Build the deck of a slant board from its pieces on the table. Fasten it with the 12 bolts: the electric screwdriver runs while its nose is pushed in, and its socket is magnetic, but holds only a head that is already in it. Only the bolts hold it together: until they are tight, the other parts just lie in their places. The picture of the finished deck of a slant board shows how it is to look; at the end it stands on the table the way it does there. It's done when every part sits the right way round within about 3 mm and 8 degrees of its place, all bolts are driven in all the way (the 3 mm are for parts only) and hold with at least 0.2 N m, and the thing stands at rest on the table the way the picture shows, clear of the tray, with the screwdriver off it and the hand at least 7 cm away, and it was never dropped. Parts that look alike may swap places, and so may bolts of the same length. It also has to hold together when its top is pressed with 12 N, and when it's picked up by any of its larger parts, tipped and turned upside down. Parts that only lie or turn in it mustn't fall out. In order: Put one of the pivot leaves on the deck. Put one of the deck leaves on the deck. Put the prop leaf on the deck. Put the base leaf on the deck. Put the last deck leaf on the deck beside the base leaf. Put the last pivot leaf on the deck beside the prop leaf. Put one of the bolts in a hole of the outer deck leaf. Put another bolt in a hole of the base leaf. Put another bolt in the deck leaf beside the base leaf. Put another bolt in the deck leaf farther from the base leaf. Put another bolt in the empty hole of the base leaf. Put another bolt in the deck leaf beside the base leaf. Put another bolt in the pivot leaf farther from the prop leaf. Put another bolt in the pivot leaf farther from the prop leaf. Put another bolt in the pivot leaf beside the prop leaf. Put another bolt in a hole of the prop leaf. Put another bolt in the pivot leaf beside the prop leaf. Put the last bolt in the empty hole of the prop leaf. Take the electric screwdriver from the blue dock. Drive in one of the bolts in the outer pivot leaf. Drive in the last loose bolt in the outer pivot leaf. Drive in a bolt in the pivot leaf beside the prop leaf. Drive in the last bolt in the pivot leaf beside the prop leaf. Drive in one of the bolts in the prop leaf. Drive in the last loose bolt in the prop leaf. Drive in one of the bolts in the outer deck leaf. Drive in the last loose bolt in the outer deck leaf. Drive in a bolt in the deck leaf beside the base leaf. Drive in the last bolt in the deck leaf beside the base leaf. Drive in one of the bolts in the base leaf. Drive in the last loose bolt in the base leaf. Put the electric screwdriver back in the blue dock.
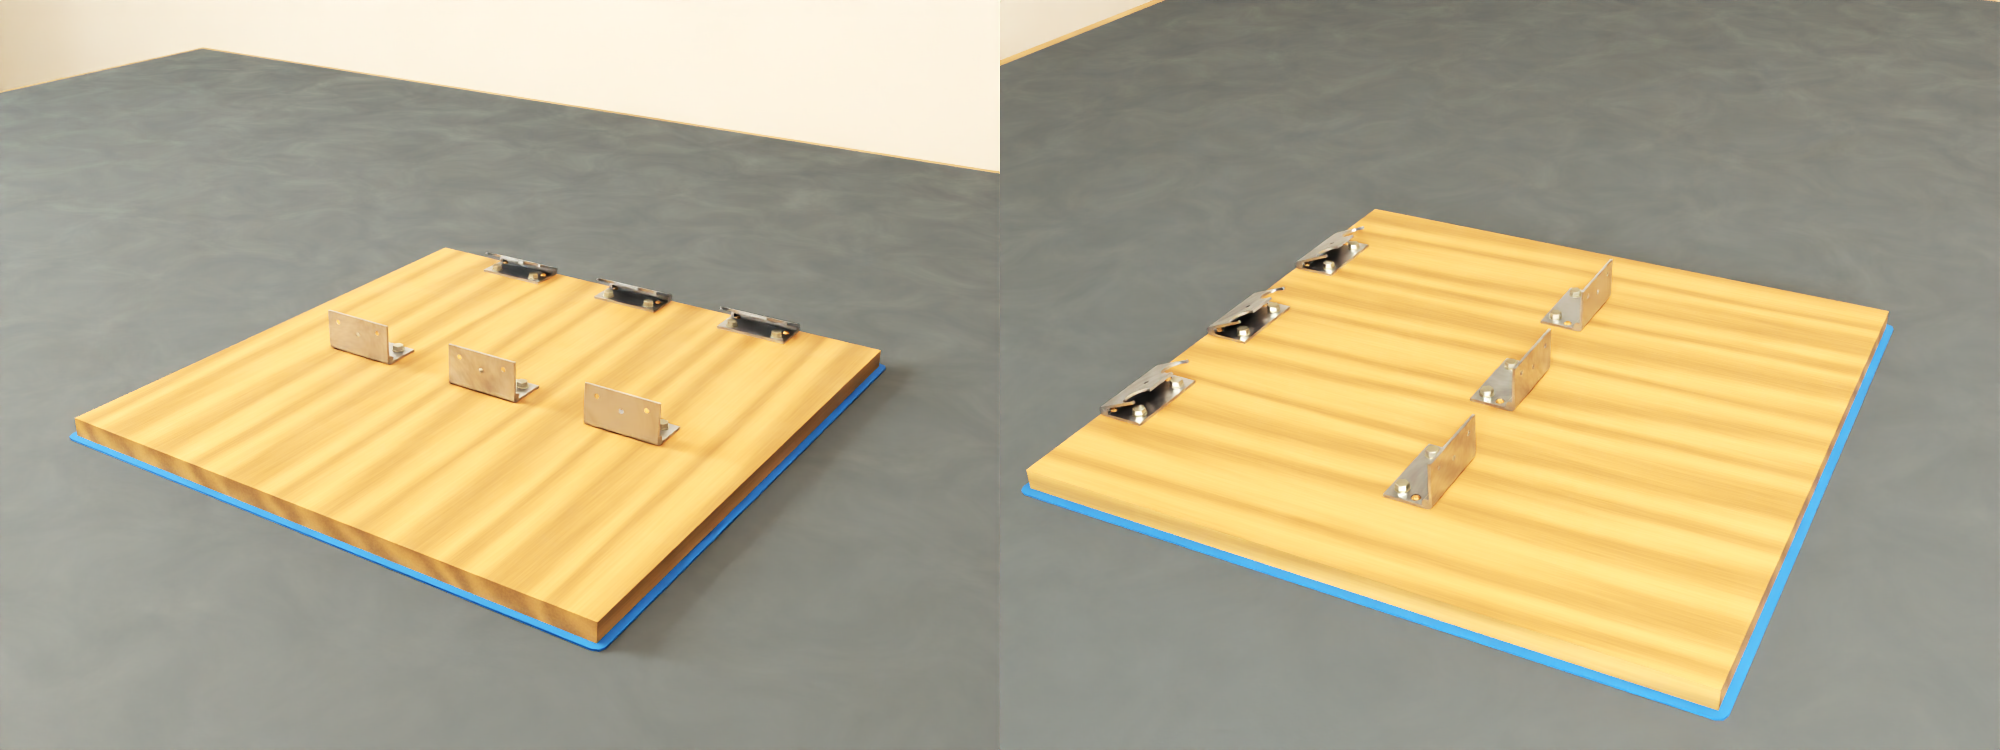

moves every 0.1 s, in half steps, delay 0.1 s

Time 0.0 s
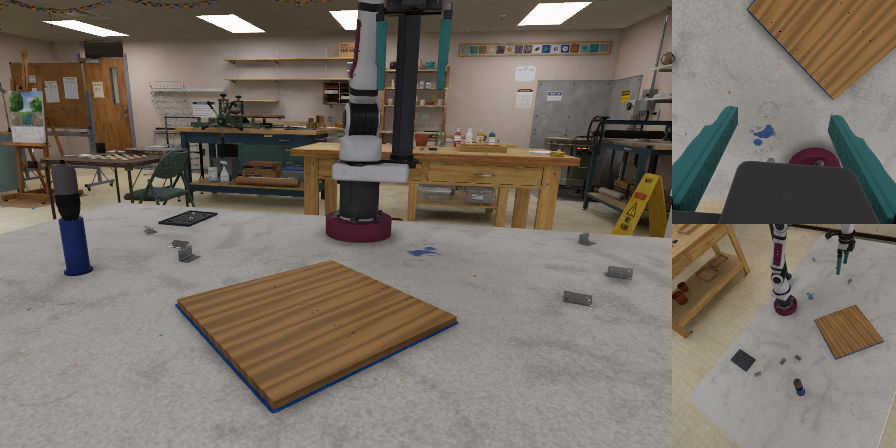C513 R529488421500600500402500520080

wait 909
R500500500500500500496
R496502500
R487504501
R473508502
R461512501497502501492
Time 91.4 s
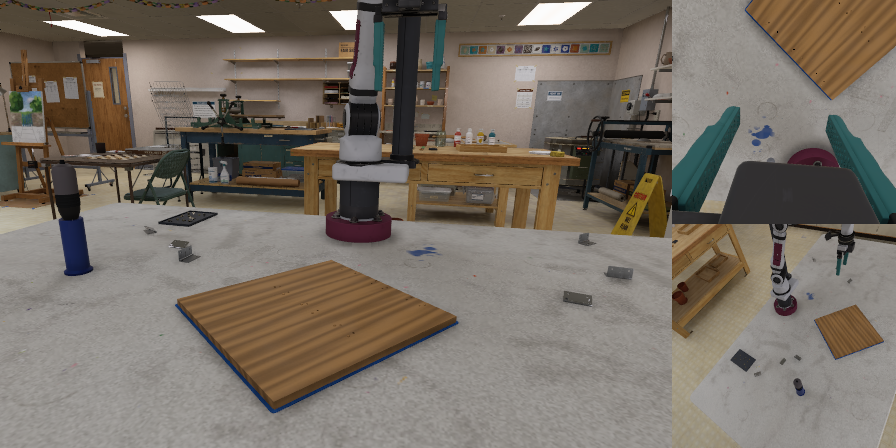C513 R526489421501600500402501520076

R442520504
R430526507497502501489
R419532511
R411538515497504503488
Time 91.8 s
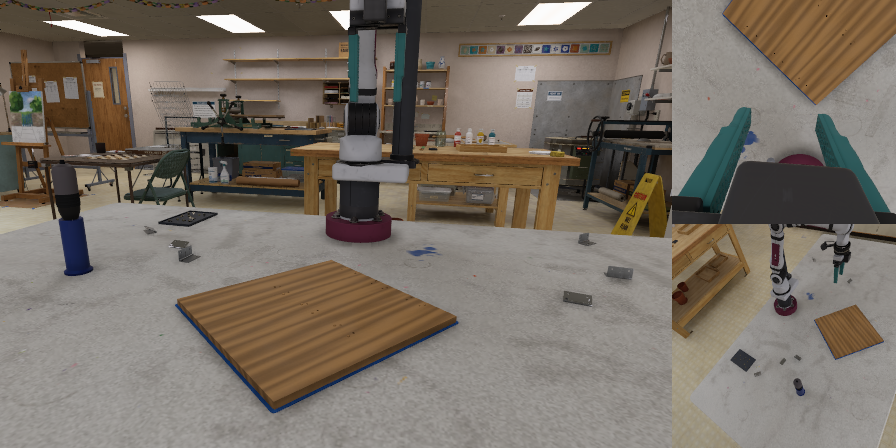C513 R512494422501600498402501522057

R408542517
R408546517498502504488
R409548520497504503500
R412550523496504505489
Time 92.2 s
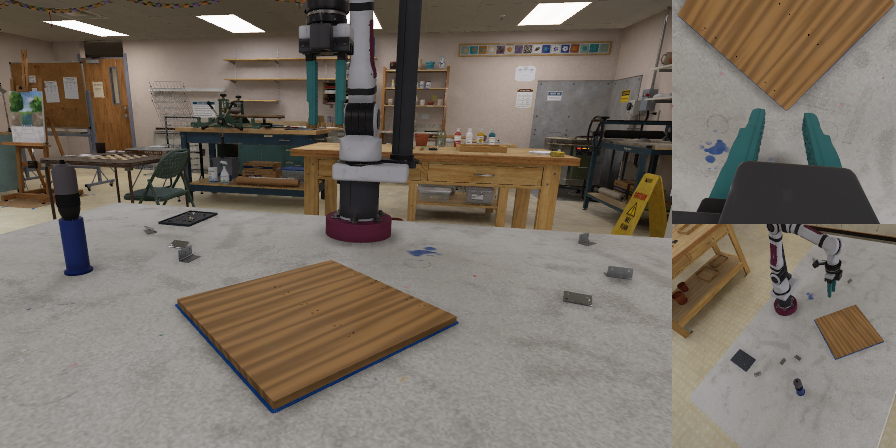C513 R494503426500600496403501524033

R414554524
R414556522498502504493
R415558521497502503500
R417560521497502503497
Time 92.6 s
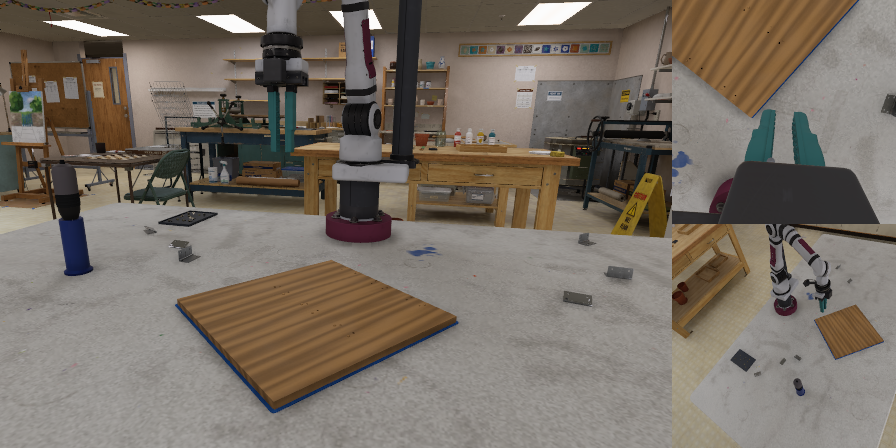C513 R473517431500600493403502526015

R420562525498504504500
R419564527498504506500
R421564527
R425564529498502504500
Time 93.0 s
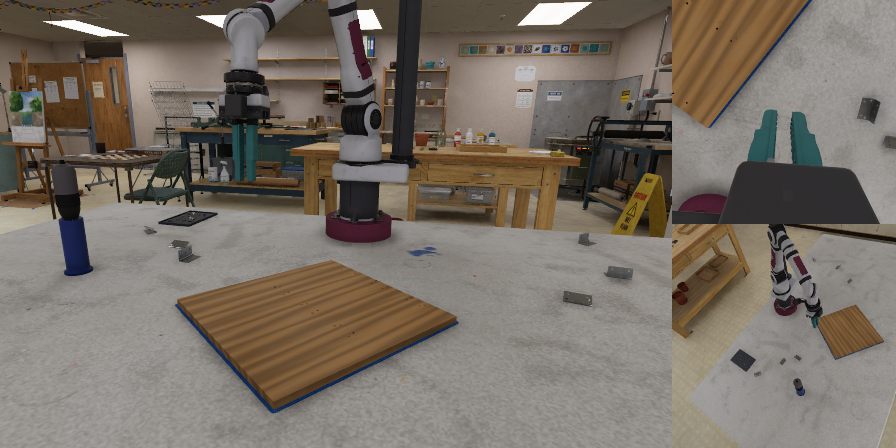C513 R456531437499600491404501528012

R426564532498502504500
R425564533498502504500
R426562536498502504500
R428562537498502504500
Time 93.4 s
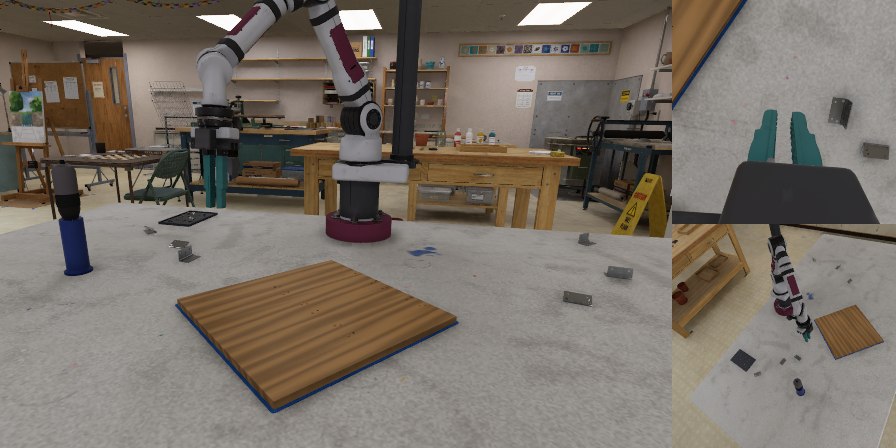C513 R440545444498599490404501529012

R434560537498502504500
R439556535498502504500
R450548531498502504500
R459538526498502504500
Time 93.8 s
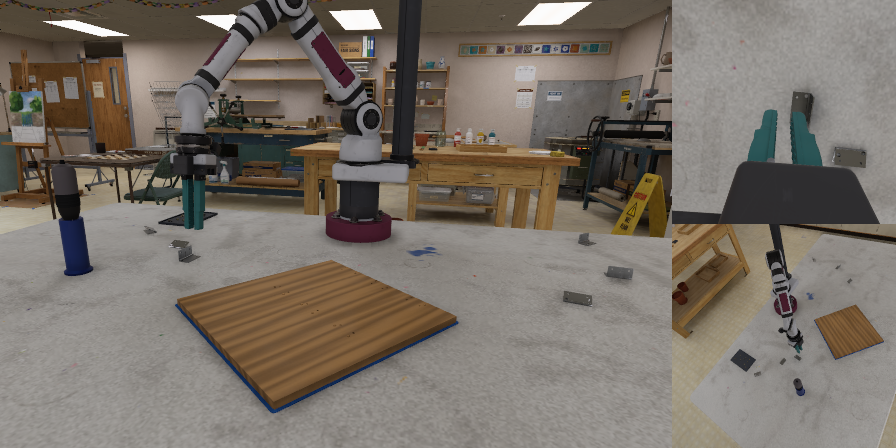C513 R428556451498599488405501530012

R471532518
R483528510
R491524505
R496520500
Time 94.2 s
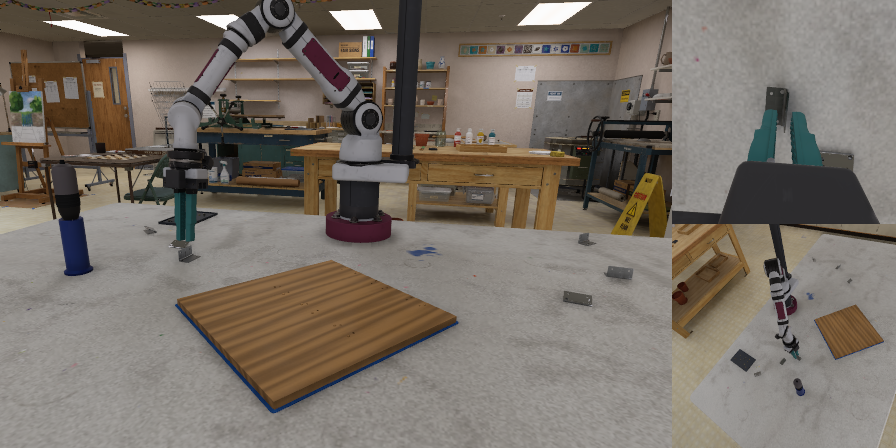C513 R422563455496599488405500531012

R499516497
R499510497
R500506500
hold
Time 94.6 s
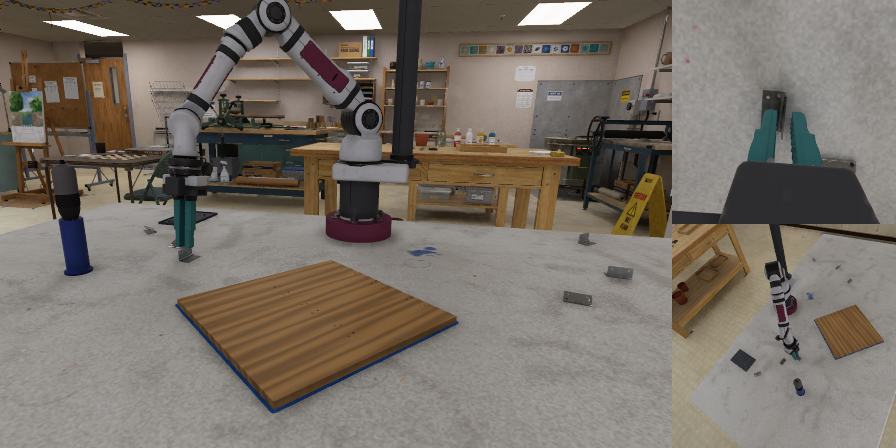C513 R422566454496599488405500531012

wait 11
R500502500
R500506500
R500512500
R498516499
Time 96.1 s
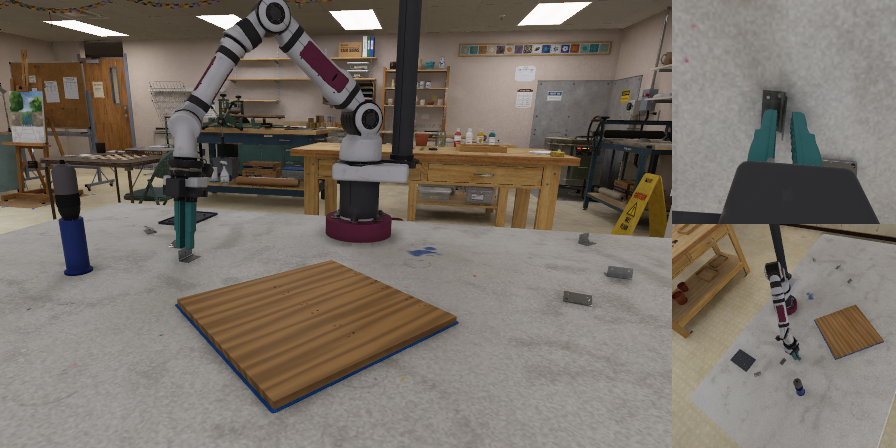C513 R422566455496599488405500531012

R498514499
R500508500
R502504501500500500497
hold
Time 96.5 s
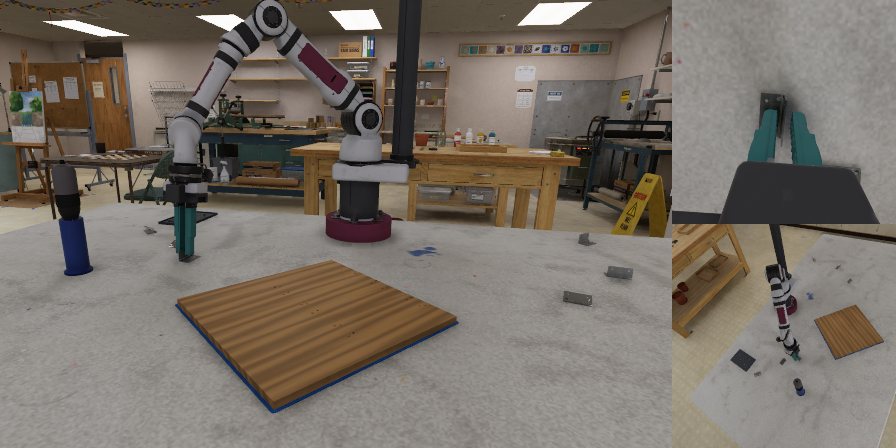C513 R422569454496599488405500531012

hold
R500500500500500500497
hold
hold
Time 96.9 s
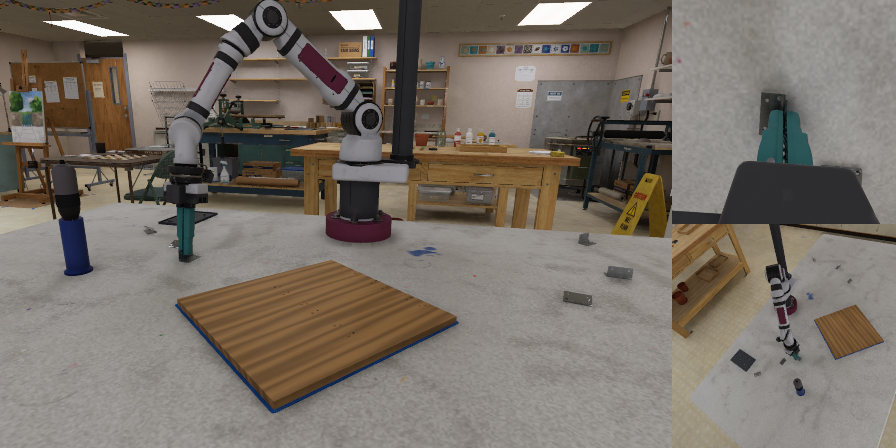C513 R422569455496599488405500531001

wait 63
R500496500
R500488500
R501480498
R504476495500498500500
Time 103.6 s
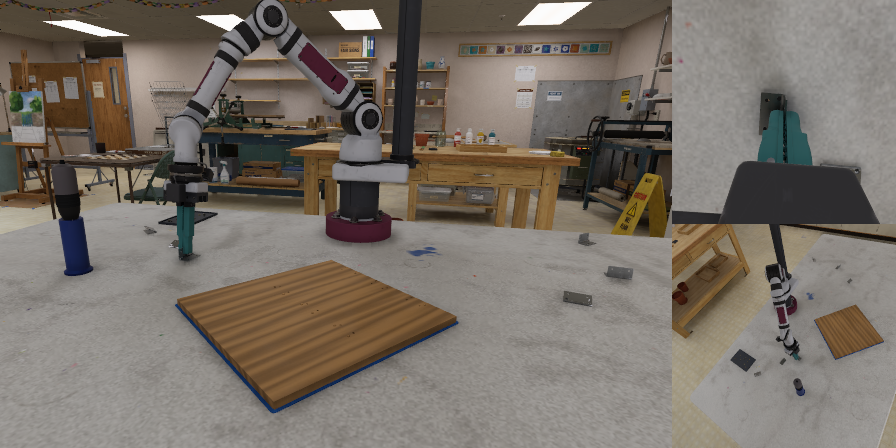C513 R422568455496599488405500531001

R512474488500492500500
R521478476500488500500
R533478464499482502500
R544478453499474502500
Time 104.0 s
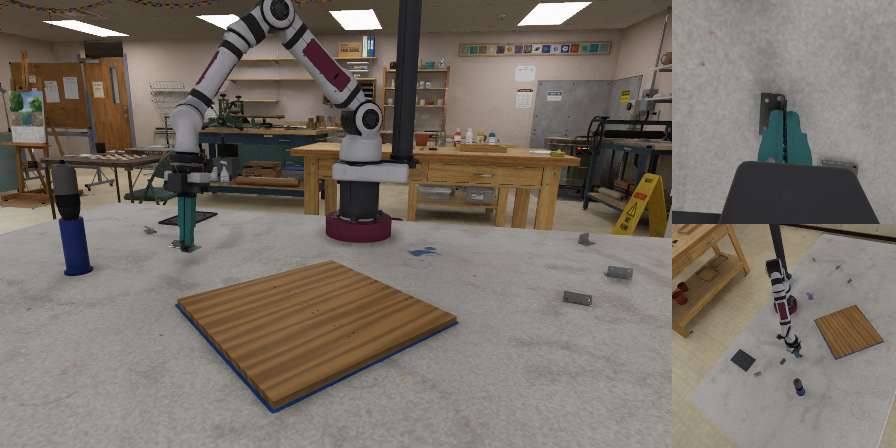C513 R426562451496599488403499524001

R555476441497468501500
R567476435498462499500
R575480430498458499500
R579486427498456499500
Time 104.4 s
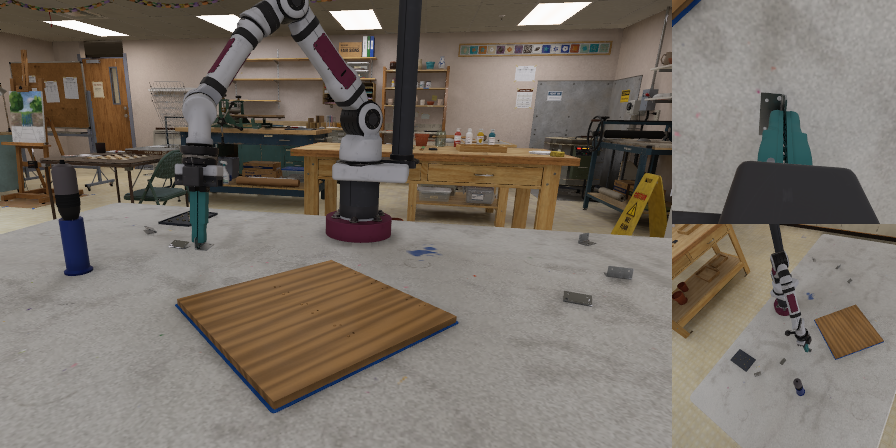C513 R439557438498599486400498499001

R581494428498456499500
R584500431499456497500
R586508435499456497500
R585514438499458497500
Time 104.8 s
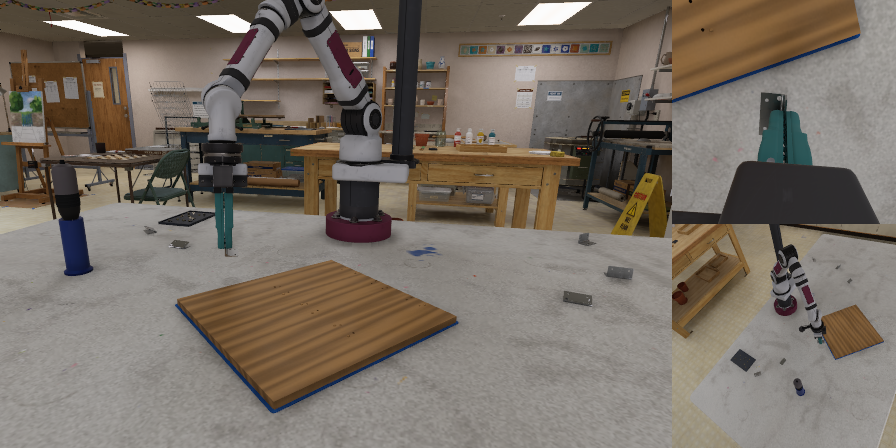C513 R456556422502599487406498467001

R577516446501462498500
R564516456502468496500
R551518467500476496500
R539518475499482497500
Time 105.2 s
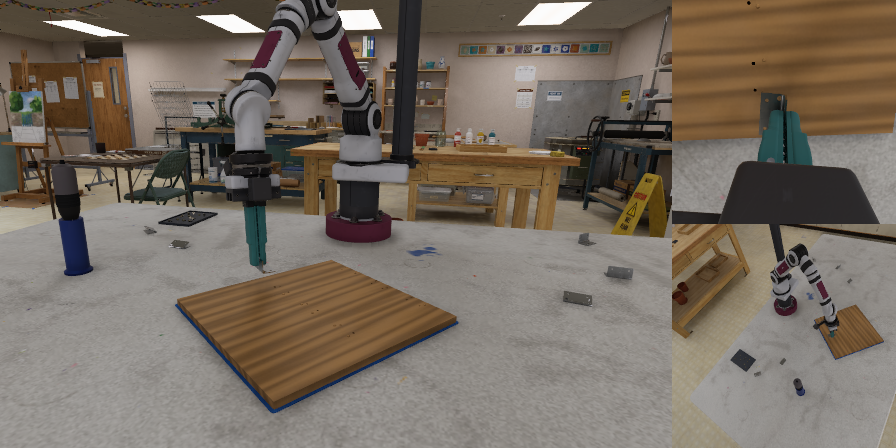C513 R472560411507599490418500443001

R524518484498488499500
R511516494
R505514498
R501512498
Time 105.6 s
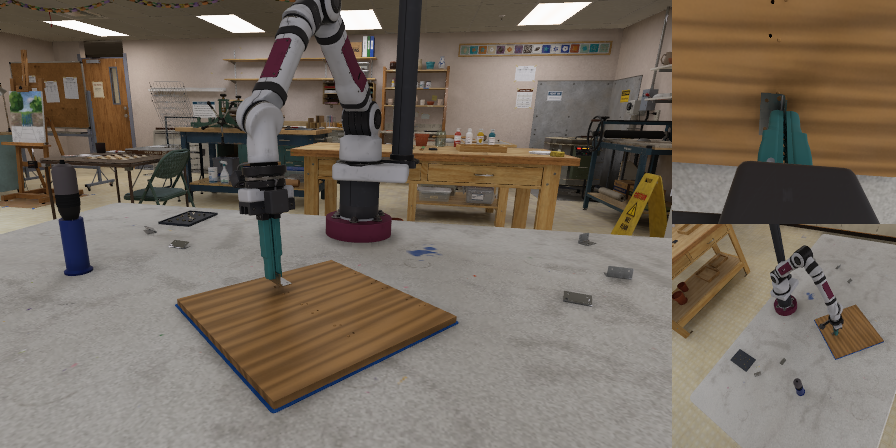C513 R476564409508599490422500438001

R500508500
hold
R500500500
hold
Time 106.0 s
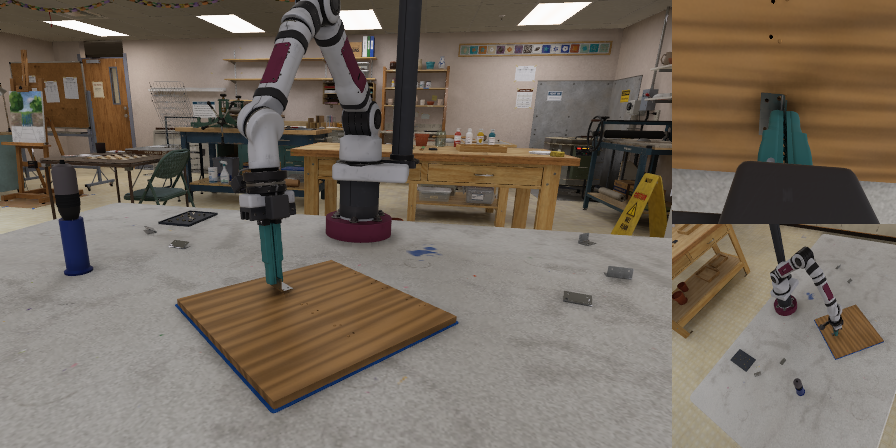C513 R476565409508599489422500438001

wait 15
R500502500
R502504501
R502504501
R500504500
R500504500
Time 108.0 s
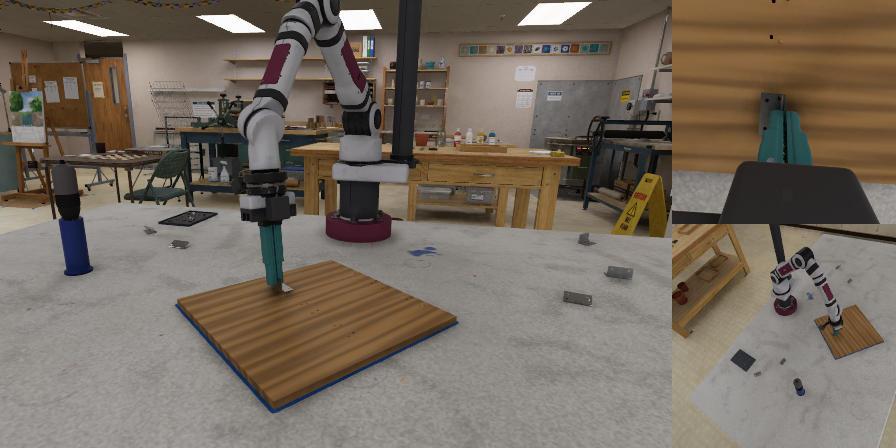C513 R477566409508599489422500438001

R500504500
R500504500
R500504500
hold
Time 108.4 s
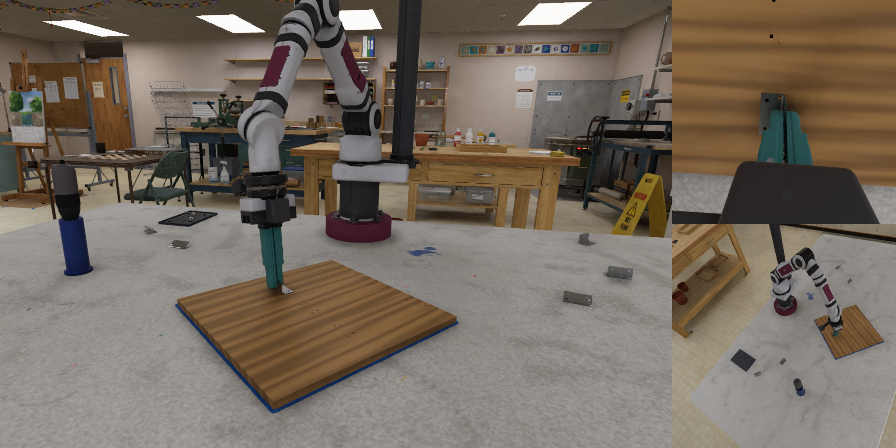C513 R477567409508599489422500438001

R500502500
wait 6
R500502500500500500511
hold
hold
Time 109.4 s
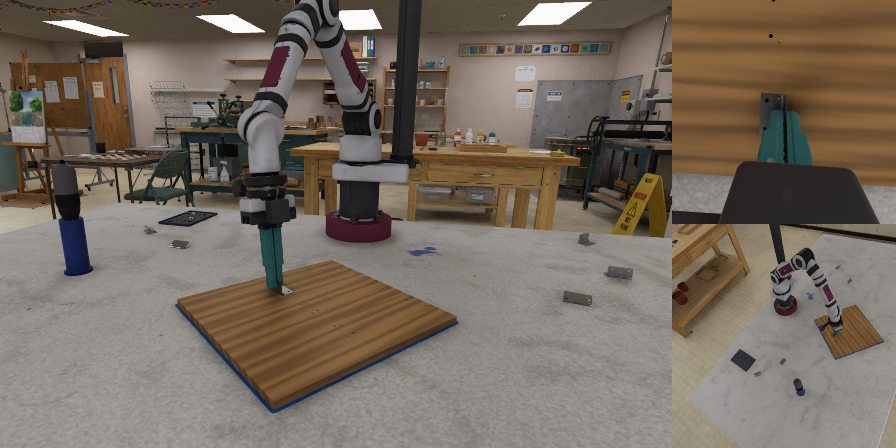C513 R477567409508599489422500438003

hold
hold
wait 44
R500496500
R499488502
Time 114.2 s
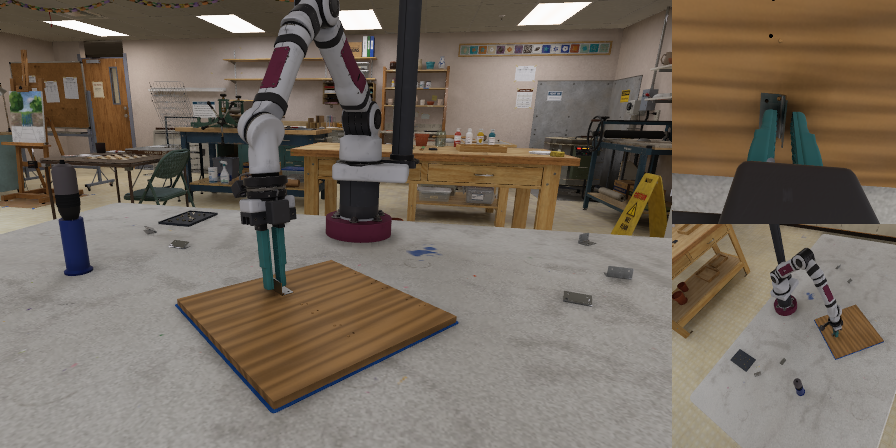C513 R477567409508599489422500438012

R499478502
R499472502
R496474505503506499504
R489482506503514497500
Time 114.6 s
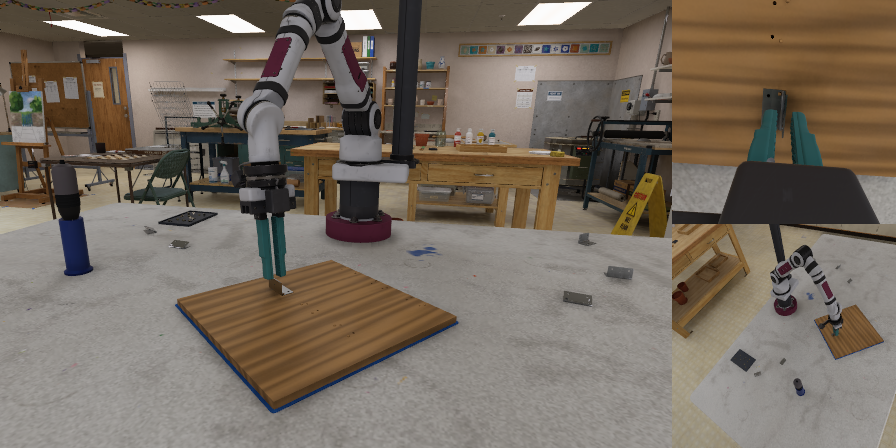C513 R476562409508599489421500438012

R483488510505522498500
R477490514507532499500
R469488517508544497500
R463488521510554498500
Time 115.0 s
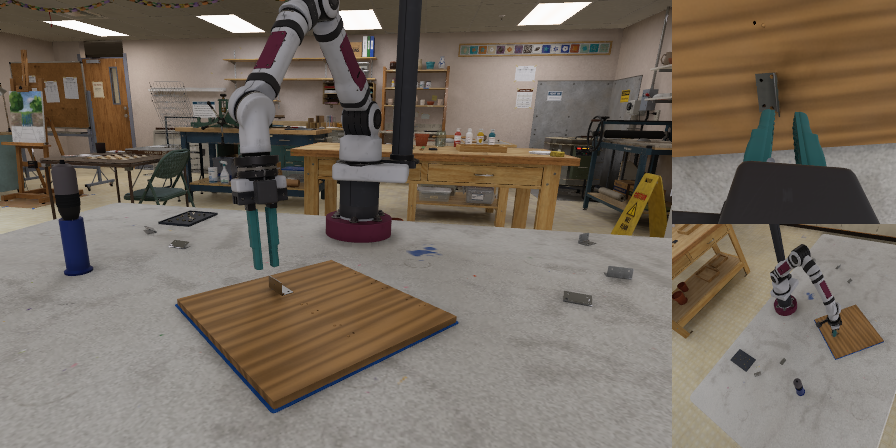C513 R471559412508599492408504460016

R460488527513558499505
R459488530513562499500
R459490530513564499509
R459490530515564500500
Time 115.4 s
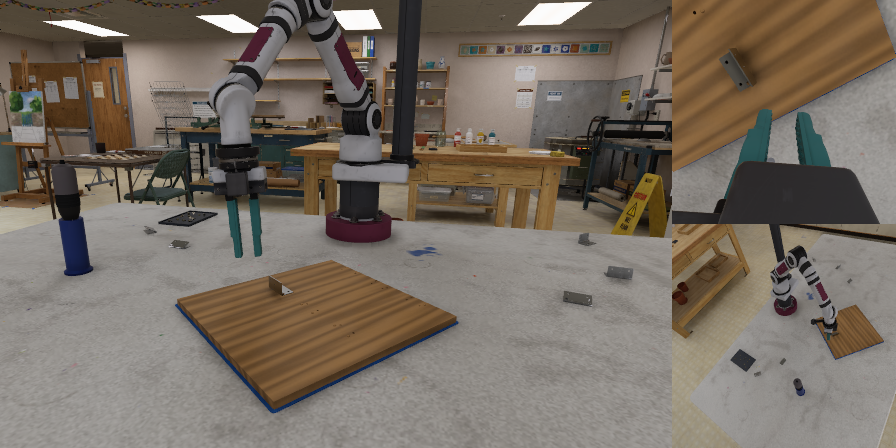C513 R462556419507600498400507507026

R461492531514564502506
R461494531514564504500
R461494531516562504505
R463496532516562504500
